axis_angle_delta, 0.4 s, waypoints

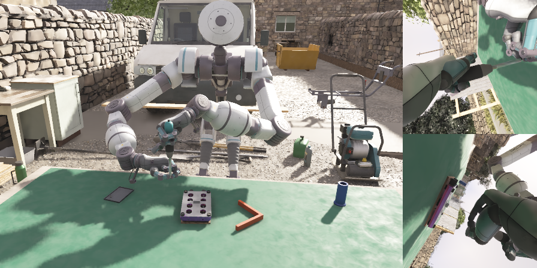R 843 -137 127, 82 57 -2, -57 82 7, 0, tips 24 48 133, 28 66 136, 9 55 82. L 902 -124 277, 90 19 -39, -22 98 -3, 0, tips 85 -118 97, 30 -39 90, 7 -40 73. Base. Camera 1922 126 689, -94 -12 -33, -13 99 0

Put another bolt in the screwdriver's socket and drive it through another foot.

right position: 0.0 0.0 0.0; gripper: 0.9; thumb: 0.0 -1.2 0.0; index: -0.2 1.2 0.0; middle: 0.0 0.0 0.8
left position: -0.1 0.0 0.1; rotation: -0.16 0.99 -0.04 0.5; thumb: -0.2 0.0 0.0; index: 0.1 0.0 -0.7; middle: 0.0 -0.5 -0.2
base: 0.0 0.0 0.0
